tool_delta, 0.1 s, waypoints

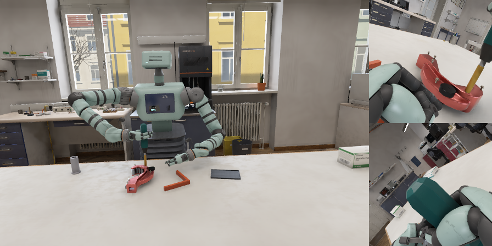R -182 297 1101, 83 2 55, 55 11 -83, 0, tips 12 37 102, 18 39 104, 6 39 103. L -108 461 1089, -88 39 27, 31 5 95, 0, tips 17 -37 68, 15 -40 104, 5 -37 62. Base. Camera 515, -1 22 98, 100 3 0

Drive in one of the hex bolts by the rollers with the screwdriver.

R499500500499502501501t508520490i497472480m499495497 L500500500500499500500t500500500i500499501m500500500 B500499500
